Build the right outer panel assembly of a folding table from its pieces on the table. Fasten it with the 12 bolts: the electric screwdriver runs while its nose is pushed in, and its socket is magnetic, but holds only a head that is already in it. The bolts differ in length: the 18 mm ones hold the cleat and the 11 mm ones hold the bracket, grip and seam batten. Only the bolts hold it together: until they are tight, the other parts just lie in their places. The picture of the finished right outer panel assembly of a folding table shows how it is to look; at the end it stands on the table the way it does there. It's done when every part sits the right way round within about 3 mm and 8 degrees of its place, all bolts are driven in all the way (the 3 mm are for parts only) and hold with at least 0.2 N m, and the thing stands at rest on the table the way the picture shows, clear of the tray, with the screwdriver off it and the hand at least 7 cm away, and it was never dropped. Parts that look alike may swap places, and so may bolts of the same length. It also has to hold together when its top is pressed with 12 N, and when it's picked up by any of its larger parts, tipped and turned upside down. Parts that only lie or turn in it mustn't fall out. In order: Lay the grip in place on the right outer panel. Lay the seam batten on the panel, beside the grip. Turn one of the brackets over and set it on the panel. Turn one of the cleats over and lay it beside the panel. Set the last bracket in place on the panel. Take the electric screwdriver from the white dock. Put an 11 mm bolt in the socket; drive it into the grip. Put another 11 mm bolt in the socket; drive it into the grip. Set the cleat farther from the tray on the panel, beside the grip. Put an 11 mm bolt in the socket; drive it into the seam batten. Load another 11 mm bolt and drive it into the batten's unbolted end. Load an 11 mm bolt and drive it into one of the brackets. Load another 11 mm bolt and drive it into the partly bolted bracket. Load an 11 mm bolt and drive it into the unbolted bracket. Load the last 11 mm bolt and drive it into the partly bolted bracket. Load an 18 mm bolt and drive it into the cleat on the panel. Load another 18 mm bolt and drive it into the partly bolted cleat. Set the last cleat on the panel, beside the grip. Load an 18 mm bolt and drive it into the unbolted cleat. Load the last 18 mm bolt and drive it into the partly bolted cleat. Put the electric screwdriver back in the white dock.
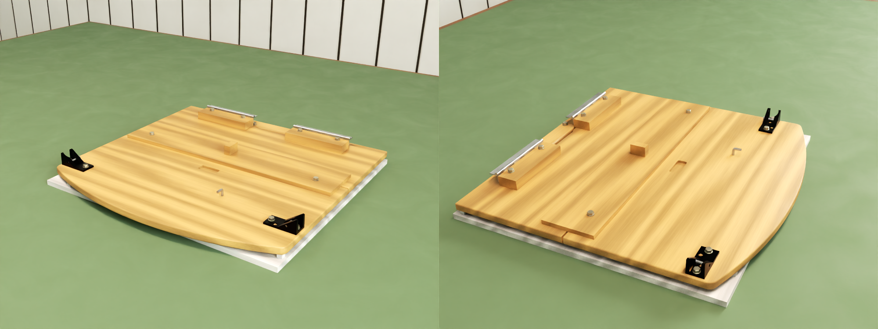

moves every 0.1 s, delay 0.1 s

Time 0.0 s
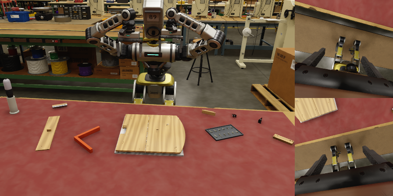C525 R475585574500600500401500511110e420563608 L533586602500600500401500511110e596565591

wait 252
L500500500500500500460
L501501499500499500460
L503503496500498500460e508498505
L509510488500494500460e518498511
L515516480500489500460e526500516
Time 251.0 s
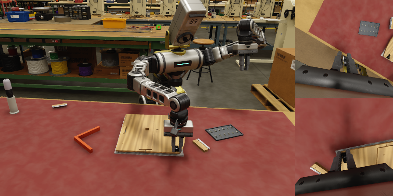C525 R529649448501600502400501505015e487595506 L622594541505598480403500478016e661569603

R500504500
hold
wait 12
R500502499
R501502500
hold
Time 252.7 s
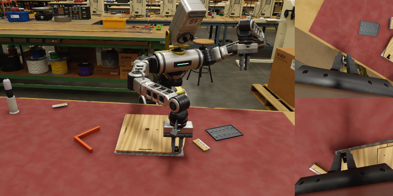C525 R529650448501600502400501505015e487596506 L622594541505598480403500477016e661569603

R501502501
R500502501
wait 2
R499502500
hold
R500502499500500500500
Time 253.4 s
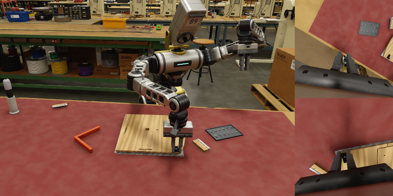C525 R529650448501600501400501505015e487596506 L622594541505598480403500477016e661569603

hold
R500503500
hold
R500503501
hold
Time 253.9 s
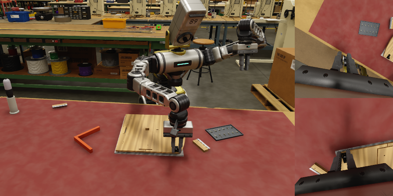C525 R529650448501600501400501505015e487596506 L622594541505598480403500478016e661569603

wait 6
R500503500
R500502499
R500502498
R501502499
hold
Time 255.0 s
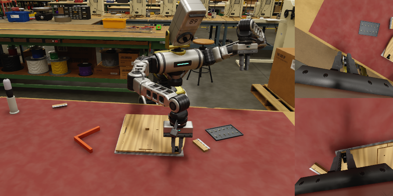C525 R529650448501600502400501505015e487596506 L622594541505598480403500477016e661569603

R501502501
hold
R500503502
R499502502
R498502500
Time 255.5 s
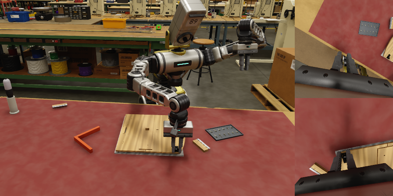C525 R529650448501600501400501505015e487596506 L622594541505598480403500477016e661569603

R498502499
R499503499
R499503498
R500503499
hold
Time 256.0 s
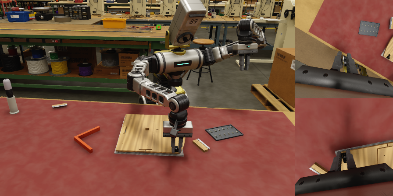C525 R529650448502600502400502505015e487596506 L622594541505598480403500477016e661569603

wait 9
R500502500
R500501500
R500496500
R500491500
R500489500
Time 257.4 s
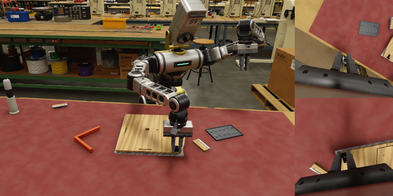C525 R529649448501600501400501505015e487596506 L622594541505598480403500477016e661569603

R500493500
R500497500
hold
R500499500
hold
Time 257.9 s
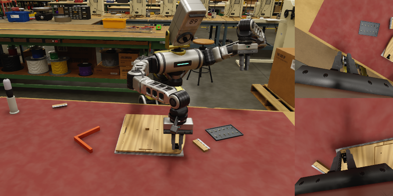C525 R529646448501600501400501505015e487594506 L622594541505598480403500477016e661569603

hold
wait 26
R500502500
R500504500
R500507500500499499500
R500508500
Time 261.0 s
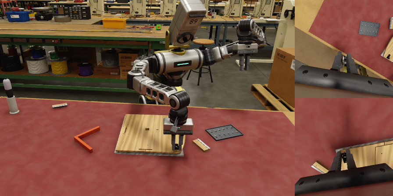C525 R529647448502600501400501505015e487595506 L622594541505598480403500477016e661569603

R501508500
R501506500
R501504500
hold
R500503499
hold
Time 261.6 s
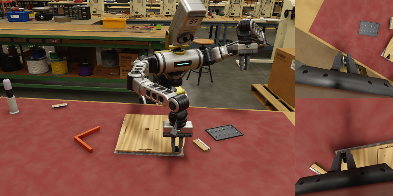C525 R529650448502600501400502504015e487596506 L622594541505598480403500478016e661569603

hold
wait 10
R500503498
R500502498
R500502499
hold
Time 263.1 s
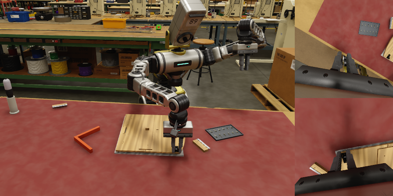C525 R529650448502600502400502504015e487596506 L622594541505598480403500477016e661569603

R500502500
hold
R499502500
R499502499
hold
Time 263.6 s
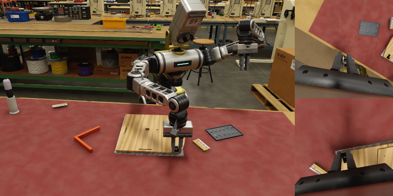C525 R529650448502600501400502504015e487596506 L622594541505598480403500477016e661569603

hold
R500503499
hold
R500503500
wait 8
R500503499
R500503498
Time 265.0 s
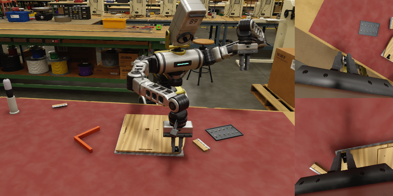C525 R529650448502600501400502504015e487596506 L622594541505598480403500477016e661569603

hold
R501503498
R501503499
R501503500 L500500499
R500503501
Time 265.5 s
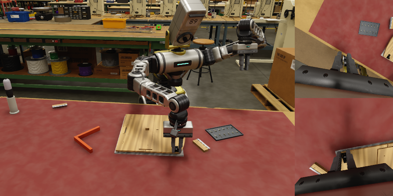C525 R529650448502600502400502504015e487596506 L622594541505598480403500478016e661569603

R499503501
hold
R498502500
R499503498
R500503497
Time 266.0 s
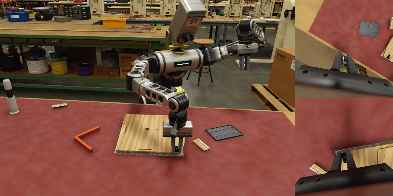C525 R529650448503600501400502504015e486596506 L622594541505598480403500477016e661569603

R500503498
R500504499
R500504500
hold
hold
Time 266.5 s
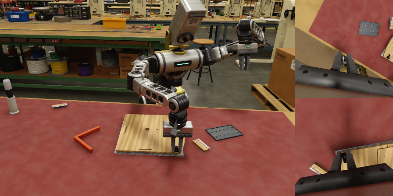C525 R529650448502600501400502504015e487596506 L622594541505598480403500478016e661569603

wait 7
R500502499
R500500499
R500496499
R500490499
R500489500
